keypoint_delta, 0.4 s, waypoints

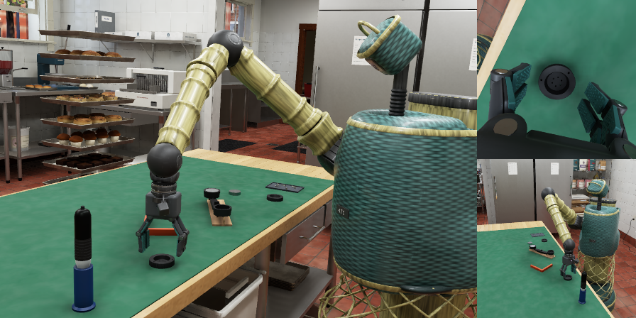R -172 478 1165, 0 100 -1, -99 0 15, 86. Base. Camera 523, 1 20 98, 100 -5 0

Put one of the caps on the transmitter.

R499526498500500505500499503 B500500500
